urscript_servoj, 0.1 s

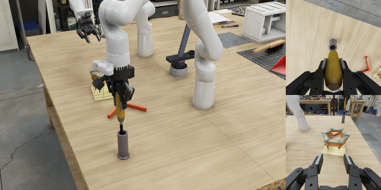R joints -62 66 -72 113 -7 44 101, 426 -192 211, -3 91 -42, 100 3 0, 51. L joints -12 32 17 75 -9 74 12, 546 516 246, 0 -1 -100, 29 -96 0, 30. Camera 864 1395 827, -36 -78 -51, -91 42 0
servoj([-1.0867, 1.1470, -1.2607, 1.9777, -0.1203, 0.7698, 1.7582]) # right
rq_move(104) # right
servoj([-0.2022, 0.5560, 0.2907, 1.3146, -0.1649, 1.2965, 0.2032]) # left
rq_move(166) # left

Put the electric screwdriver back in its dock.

servoj([-0.2026, 0.5792, 0.2836, 1.3799, -0.1722, 1.2068, 0.2098]) # left
rq_move(255) # left
